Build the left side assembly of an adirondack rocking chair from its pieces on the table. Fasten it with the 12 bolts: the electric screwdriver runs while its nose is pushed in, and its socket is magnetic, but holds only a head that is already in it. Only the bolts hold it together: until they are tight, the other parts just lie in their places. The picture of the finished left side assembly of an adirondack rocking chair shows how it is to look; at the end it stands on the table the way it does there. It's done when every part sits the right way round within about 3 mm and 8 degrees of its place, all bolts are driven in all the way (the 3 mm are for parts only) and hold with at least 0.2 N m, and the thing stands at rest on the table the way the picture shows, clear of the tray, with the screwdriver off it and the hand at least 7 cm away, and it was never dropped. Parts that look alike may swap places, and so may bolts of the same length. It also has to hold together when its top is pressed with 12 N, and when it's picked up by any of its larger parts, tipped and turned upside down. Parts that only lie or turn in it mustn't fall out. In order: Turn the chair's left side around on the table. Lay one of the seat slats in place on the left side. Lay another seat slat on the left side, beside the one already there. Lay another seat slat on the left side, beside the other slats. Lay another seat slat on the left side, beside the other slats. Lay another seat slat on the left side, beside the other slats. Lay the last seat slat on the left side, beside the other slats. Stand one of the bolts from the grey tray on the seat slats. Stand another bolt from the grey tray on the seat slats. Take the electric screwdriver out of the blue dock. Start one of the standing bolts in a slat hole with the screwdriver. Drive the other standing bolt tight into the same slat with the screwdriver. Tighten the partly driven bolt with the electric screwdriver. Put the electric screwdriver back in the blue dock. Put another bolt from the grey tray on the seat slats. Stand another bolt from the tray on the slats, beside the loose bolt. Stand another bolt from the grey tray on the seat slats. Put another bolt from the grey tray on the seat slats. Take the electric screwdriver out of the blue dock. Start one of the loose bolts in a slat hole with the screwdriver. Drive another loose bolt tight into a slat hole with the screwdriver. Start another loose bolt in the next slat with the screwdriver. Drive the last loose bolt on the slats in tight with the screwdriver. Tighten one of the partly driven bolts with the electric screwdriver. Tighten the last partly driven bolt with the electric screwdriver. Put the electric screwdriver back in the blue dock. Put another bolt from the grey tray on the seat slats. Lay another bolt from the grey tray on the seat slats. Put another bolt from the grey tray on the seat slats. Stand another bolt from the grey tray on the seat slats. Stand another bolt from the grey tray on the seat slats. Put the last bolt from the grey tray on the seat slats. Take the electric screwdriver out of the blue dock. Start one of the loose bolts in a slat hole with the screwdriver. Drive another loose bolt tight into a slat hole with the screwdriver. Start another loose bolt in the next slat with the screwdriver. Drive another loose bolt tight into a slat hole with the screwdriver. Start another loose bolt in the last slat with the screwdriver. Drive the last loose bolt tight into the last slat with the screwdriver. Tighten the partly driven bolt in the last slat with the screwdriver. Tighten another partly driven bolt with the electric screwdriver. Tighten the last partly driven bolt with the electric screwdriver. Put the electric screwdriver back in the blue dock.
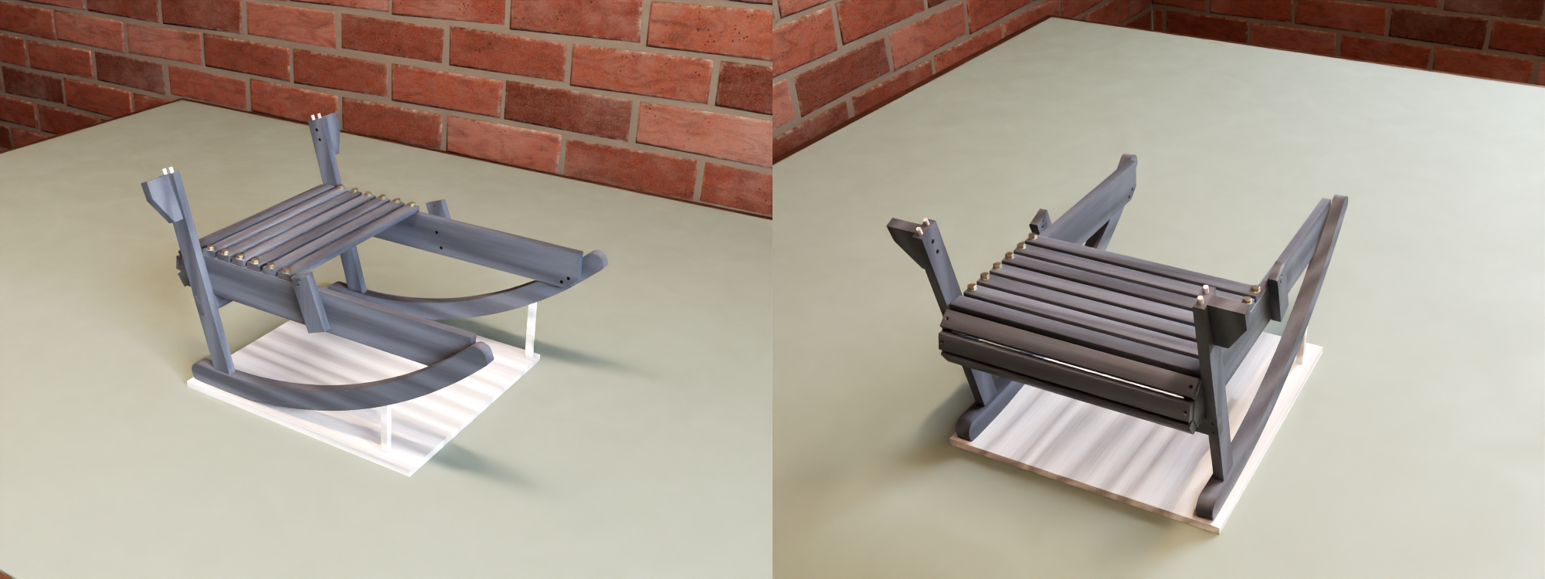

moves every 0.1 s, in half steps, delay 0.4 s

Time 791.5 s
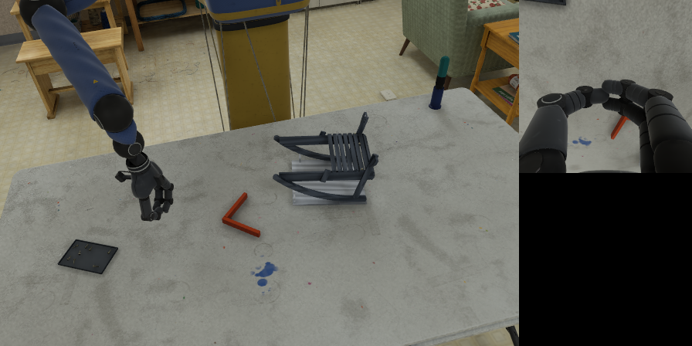C542 R411733474509600503524495597000t500494657i515504659m485506660e344610553

R594482537501484501500e554474463
R599490538500486500500
R599494541500486500500
R597496543499484501500e561504470
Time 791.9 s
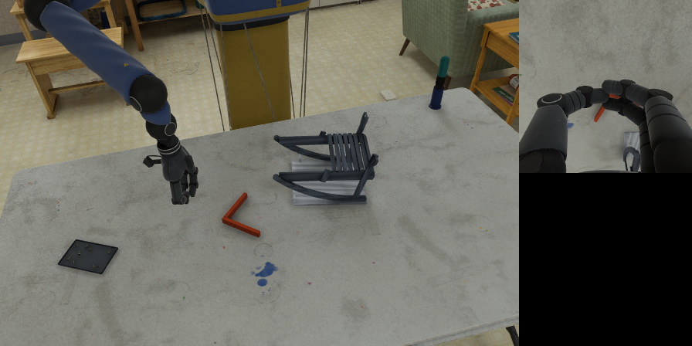C542 R434725482507600503510496599000t500494657i515504659m485506660e350608548

R596498541499484501500
R599500544500484500500e571498468
R599502544500484500500e577482465
R599494541499484501500
